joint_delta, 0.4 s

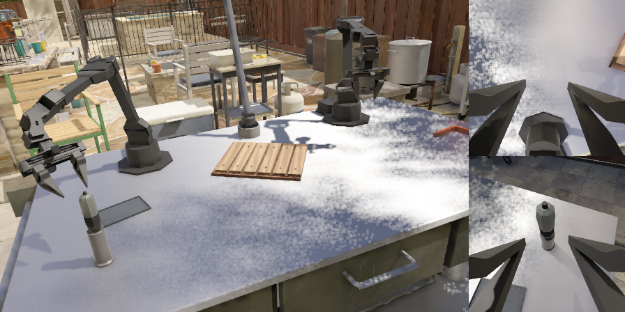R joints -37 20 81 45 64 -80, 551 -674 187, 62 33 -71, 47 -88 0, 56. L joints 24 -15 114 0 77 -1, 325 350 188, 7 -4 -100, -42 -91 0, 54. Camera 1384 -551 574, -86 29 -41, 35 93 -8

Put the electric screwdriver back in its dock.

done
